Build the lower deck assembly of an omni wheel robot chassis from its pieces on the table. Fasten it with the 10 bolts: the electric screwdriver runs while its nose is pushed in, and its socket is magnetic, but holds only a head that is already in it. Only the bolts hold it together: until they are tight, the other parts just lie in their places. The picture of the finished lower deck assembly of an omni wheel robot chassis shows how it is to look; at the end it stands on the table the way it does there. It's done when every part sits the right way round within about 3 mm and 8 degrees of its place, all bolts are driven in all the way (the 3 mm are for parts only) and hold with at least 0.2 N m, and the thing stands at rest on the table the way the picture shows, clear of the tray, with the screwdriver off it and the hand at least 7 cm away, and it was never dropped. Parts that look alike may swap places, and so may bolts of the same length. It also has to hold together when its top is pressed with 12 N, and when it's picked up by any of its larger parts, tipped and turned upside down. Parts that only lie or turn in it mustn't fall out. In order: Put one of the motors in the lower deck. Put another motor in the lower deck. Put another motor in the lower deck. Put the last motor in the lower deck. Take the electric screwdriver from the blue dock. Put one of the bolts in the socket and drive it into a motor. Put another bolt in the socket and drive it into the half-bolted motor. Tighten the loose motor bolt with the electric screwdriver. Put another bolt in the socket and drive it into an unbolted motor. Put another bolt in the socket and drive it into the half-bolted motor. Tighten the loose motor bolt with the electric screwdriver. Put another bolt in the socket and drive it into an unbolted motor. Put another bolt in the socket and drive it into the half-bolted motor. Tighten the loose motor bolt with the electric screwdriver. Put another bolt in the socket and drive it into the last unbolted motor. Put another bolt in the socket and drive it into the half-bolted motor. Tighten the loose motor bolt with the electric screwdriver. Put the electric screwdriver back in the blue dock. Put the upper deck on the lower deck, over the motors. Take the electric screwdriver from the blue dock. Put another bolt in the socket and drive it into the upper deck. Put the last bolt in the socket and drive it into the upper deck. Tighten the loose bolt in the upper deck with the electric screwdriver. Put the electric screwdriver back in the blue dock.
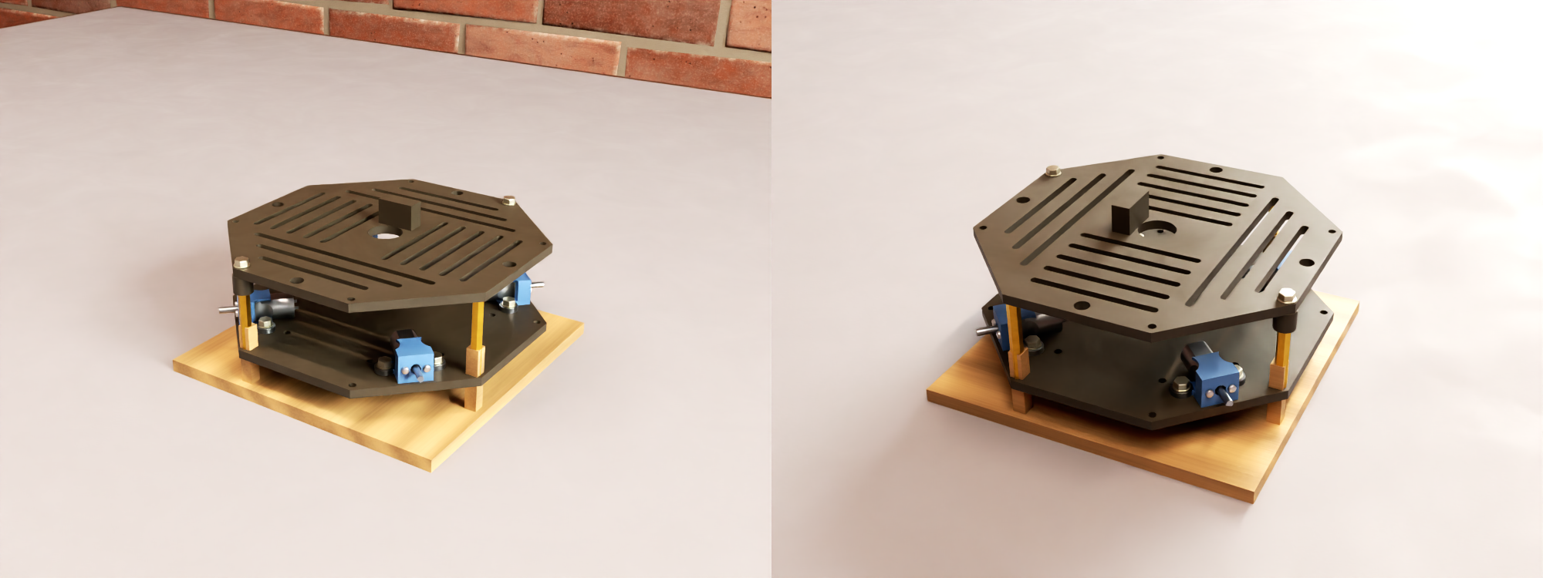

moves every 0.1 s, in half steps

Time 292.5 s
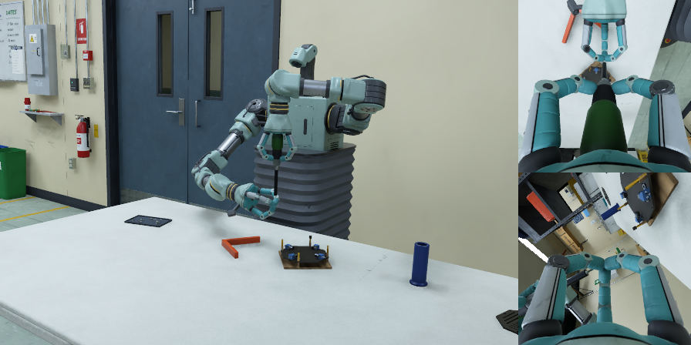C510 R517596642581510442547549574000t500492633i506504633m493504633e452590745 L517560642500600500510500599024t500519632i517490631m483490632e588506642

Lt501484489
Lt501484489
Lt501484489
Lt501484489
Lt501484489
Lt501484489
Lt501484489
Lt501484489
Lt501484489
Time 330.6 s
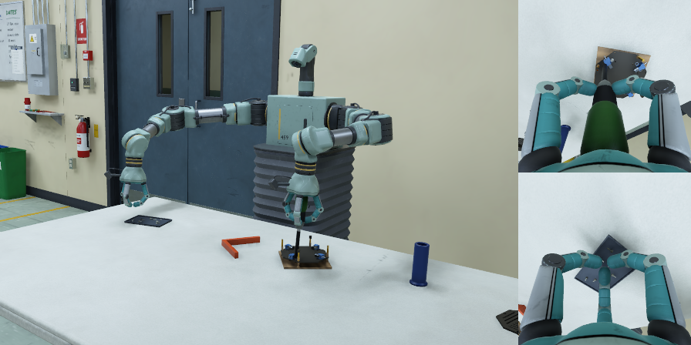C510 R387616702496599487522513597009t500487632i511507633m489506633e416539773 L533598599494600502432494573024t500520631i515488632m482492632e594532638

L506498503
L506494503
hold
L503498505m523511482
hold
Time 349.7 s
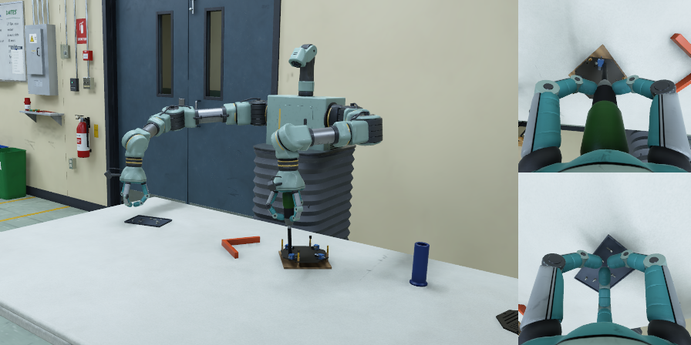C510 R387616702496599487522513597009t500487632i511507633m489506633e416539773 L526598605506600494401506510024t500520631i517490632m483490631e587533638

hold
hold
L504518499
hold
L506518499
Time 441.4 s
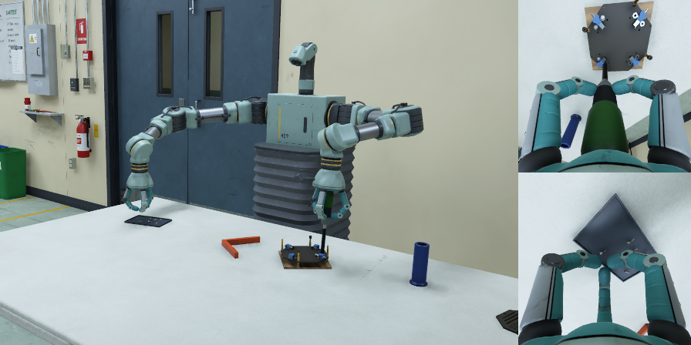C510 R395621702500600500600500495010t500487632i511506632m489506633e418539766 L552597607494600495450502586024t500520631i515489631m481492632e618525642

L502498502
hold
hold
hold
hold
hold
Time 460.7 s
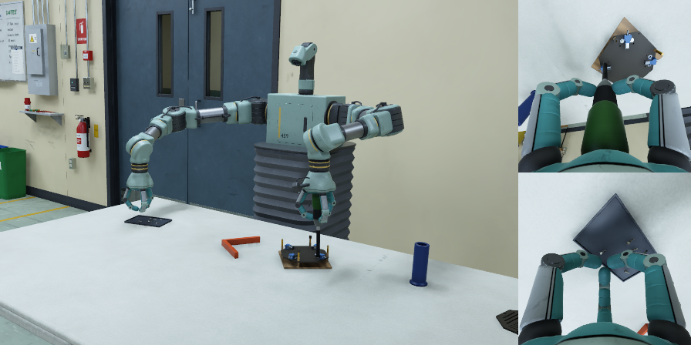C510 R395621702500600500600500495010t500487632i511506632m489506633e418539766 L547597600504600503405503530024t500520631i514487632m481494632e602525639

L504500503496426497500
L502496502496436497500
L501496504496456497500
hold
hold
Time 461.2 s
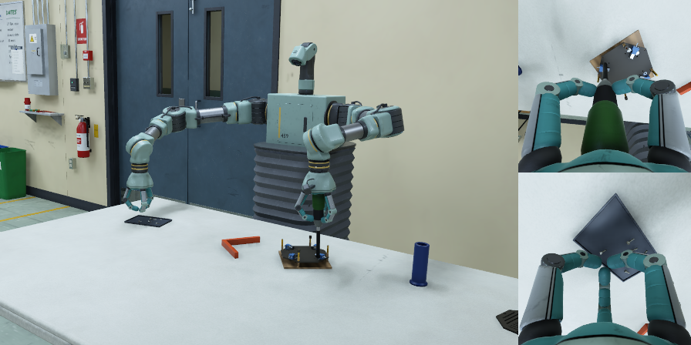C510 R395621702500600501600500495010t500487632i511506632m489506633e418539766 L547597600505600502400505497024t500520631i514487632m481494632e602526639

hold
hold
hold
hold
hold
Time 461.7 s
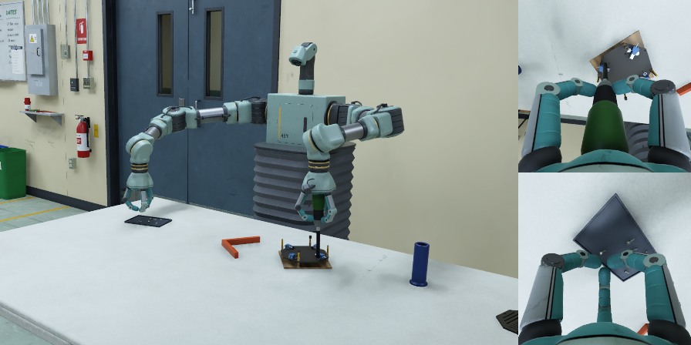C510 R395621702500600500600500495010t500487632i511506632m489506633e418539766 L547597600505600502400505496024t500520631i514487632m481494632e602526639

hold
hold
hold
hold
hold
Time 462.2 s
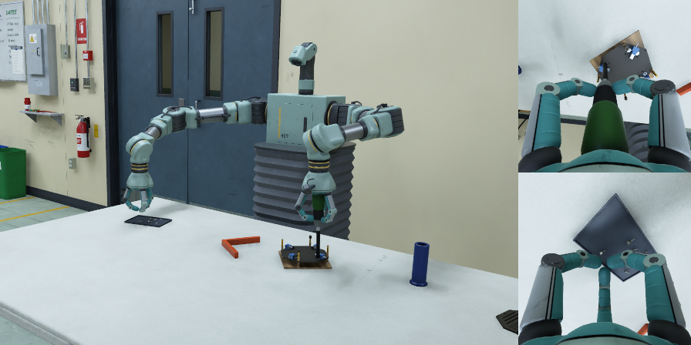C510 R395621702500600501600500495010t500487632i511506632m489506633e418539766 L547597600505600502400505496024t500520631i514487632m481494632e602526639

hold
hold
hold
Lt500486491
hold
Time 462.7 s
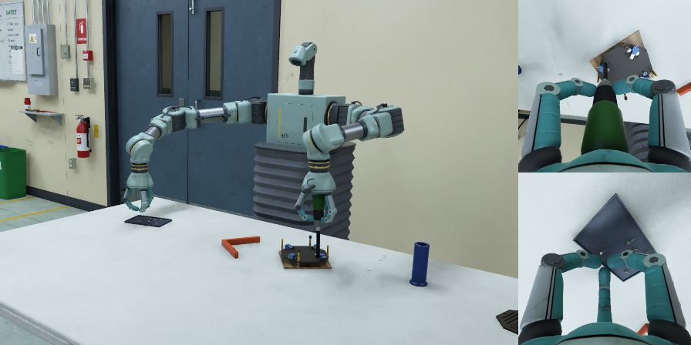C510 R395621702500600501600500495010t500487632i511506632m489506633e418539766 L547597600505600502400505496024t500520631i514487632m481494632e602526639

hold
hold
hold
hold
Li481514483
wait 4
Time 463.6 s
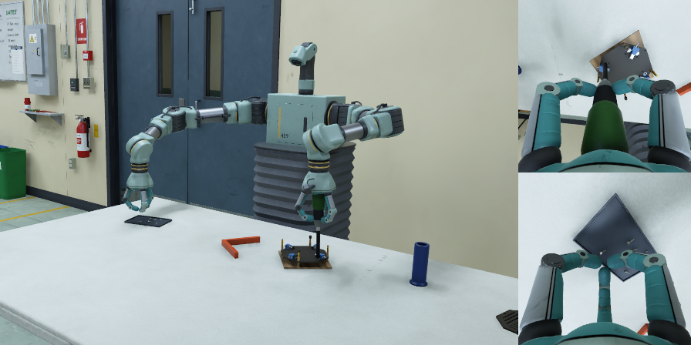C510 R395621702500600500600500495010t500487632i511506632m489506633e418539766 L547597600505600502400505496024t500520631i514487632m481494632e602526639

hold
hold
hold
hold
hold
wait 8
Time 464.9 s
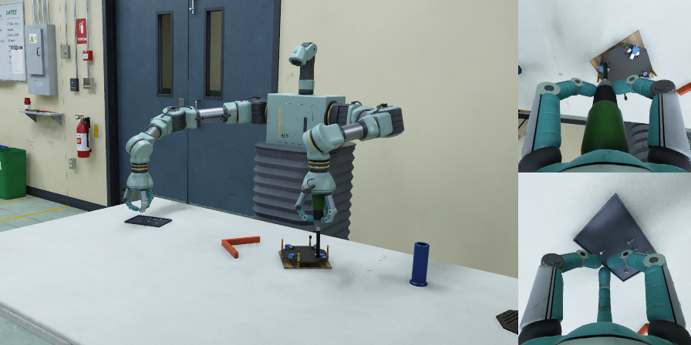C510 R395621702500600500600500495010t500487632i511506632m489506633e418539766 L547597600505600502400505496024t500520631i514487632m481494632e602526639

hold
L502498502t500488492i484512485m520509486
L502500502t500495497i492506495m509504495
Lt500501500i500500501m500500501
L502502502t500502500i501499500m499499500
L502504502t500502500i502499500m499499500
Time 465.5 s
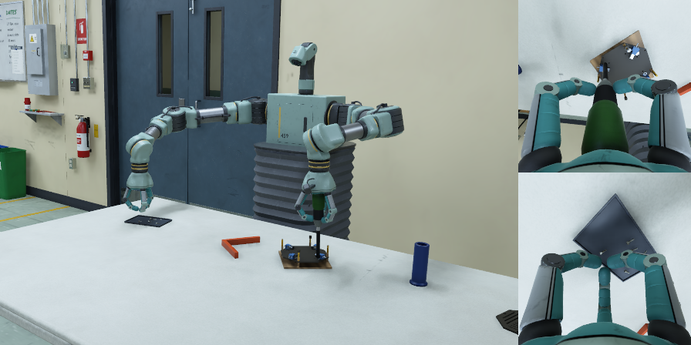C510 R395620702500600500600500495010t500487632i511506632m489506633e418539766 L547596600505600502400505496028t500522632i516486633m479493633e602526639

Li501500499
hold
Lm500500499
hold
Lt500499499
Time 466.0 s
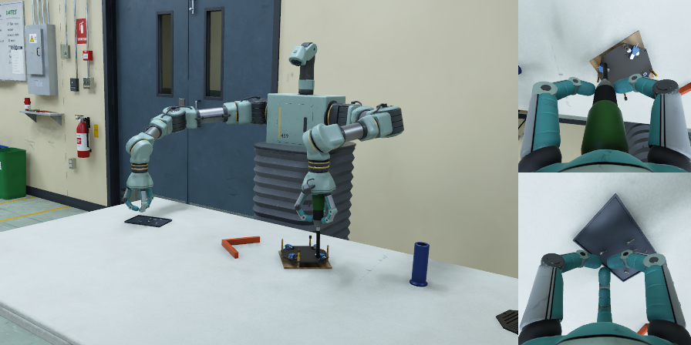C510 R395621702500600500600500495010t500487632i511506632m489506633e418539766 L547597600505600502400505496030t500523632i517486632m478493632e602526639

Lt500499500
hold
Lt500503501i505499500m498496500
Li506500500m498495500
Lm499495500
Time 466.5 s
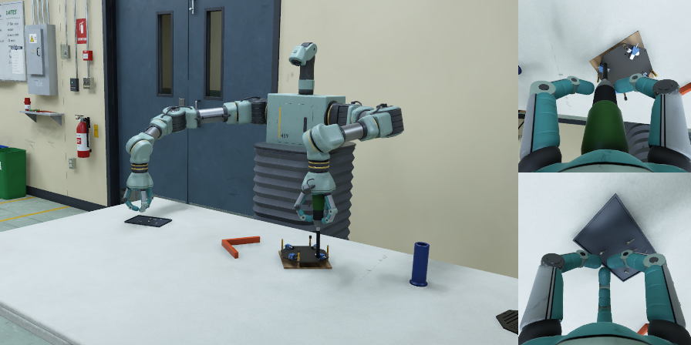C510 R395621702500600500600500495010t500487632i511506632m489506633e418539766 L547597600505600502400505496034t500525632i520486632m477490632e602526639

Li502501500
Lm501499500
hold
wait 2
Lt500495500i493504500m507504500
Li492505500m509505500
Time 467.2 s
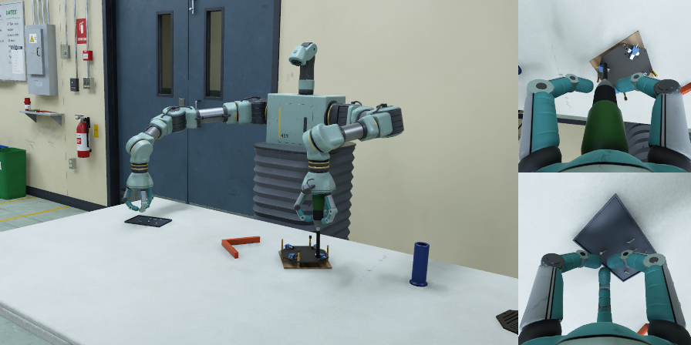C510 R395621702500600500600500495010t500487632i511506632m489506633e418539766 L547597600505600502400505496034t500525632i521487632m479488632e602526639

Li496503500m504502500
Lt500502500i500501500m501500499
Lt500494496i490506493m510506493
Lt500487491i481511485m520511485
Lt500482488i476514478m525514478
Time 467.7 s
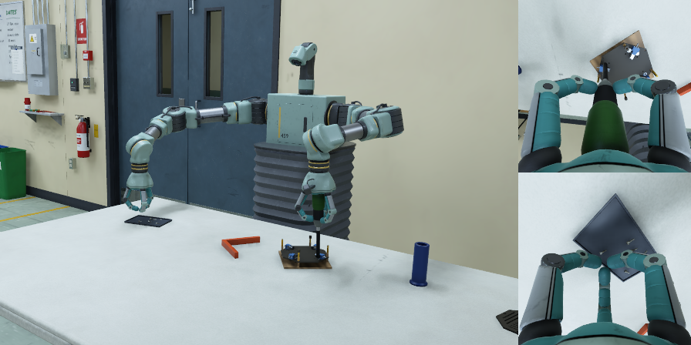C510 R395621702500600500600500495010t500487632i511506632m489506633e418539766 L547597600505600502400505496026t500521632i517490632m482490632e602526639

Li477513480
Lm524513479
Lt500484490m524513480
hold
hold
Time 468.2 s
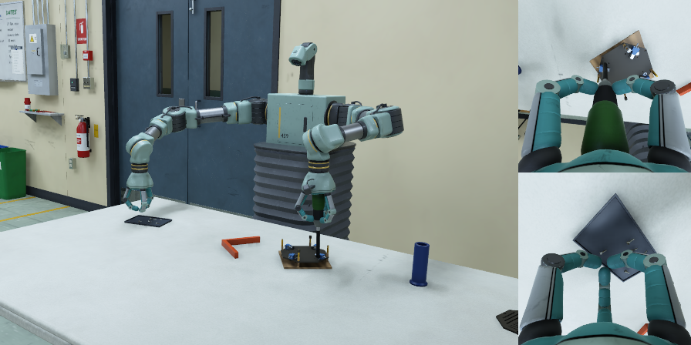C510 R395621702500600500600500495010t500487632i511506632m489506633e418539766 L547597600505600502400505496024t500520631i517491632m482490632e602526639

L502504502
L502506502
L502510500
L502514500t500485490
L504518501
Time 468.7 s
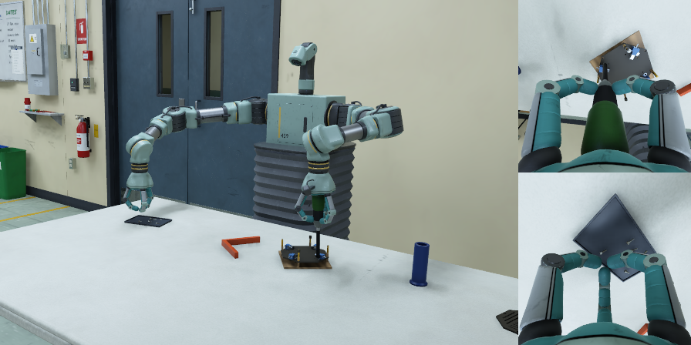C510 R395620702500600500600500495010t500487632i511506632m489506633e418539766 L547597600505600502400505496024t500520631i517490632m482490632e602526639

L504518503
L504518503
hold
hold
Li477513481
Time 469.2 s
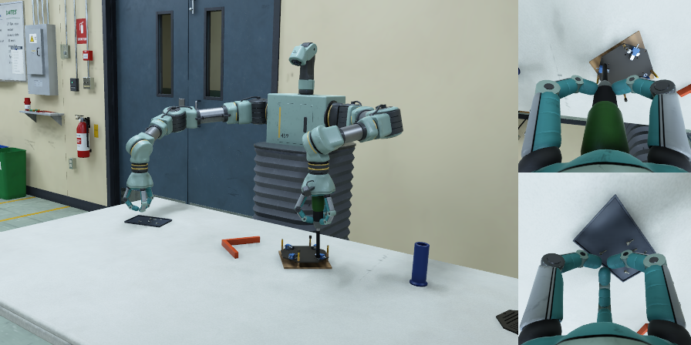C510 R395620702500600500600500495010t500487632i511506632m489506633e418539766 L547598600505600502400505496024t500520631i517490631m482490632e601527639

L504518501t500485490
hold
hold
hold
hold
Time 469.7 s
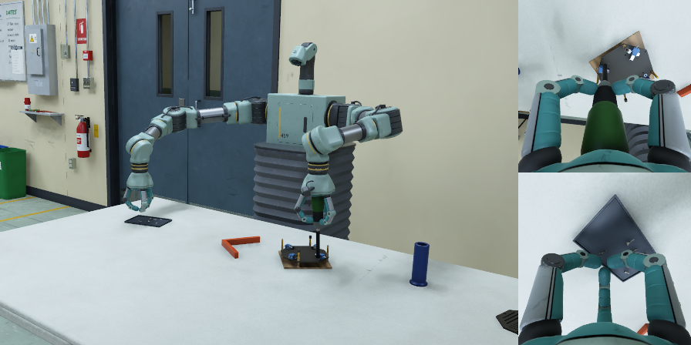C510 R395621702500600500600500495010t500487632i511506632m489506633e418539766 L547598600505600502400505496024t500520631i516490631m482490632e601527639

L506518501
hold
L506518501
hold
L506518501
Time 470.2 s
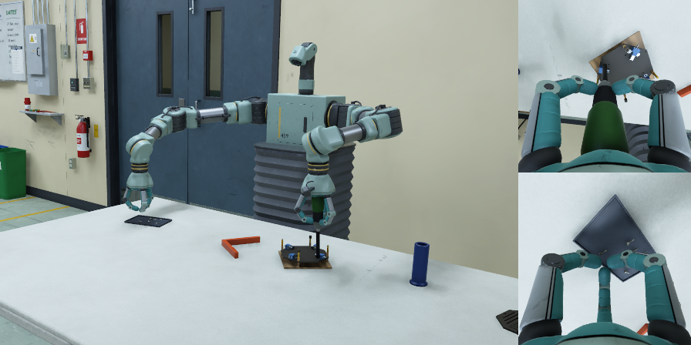C510 R395621702500600500600500495010t500487632i511506632m489506633e418539766 L547598600505600502400505496024t500520631i516490631m482490632e601527639

hold
hold
hold
hold
L504518503502500500500
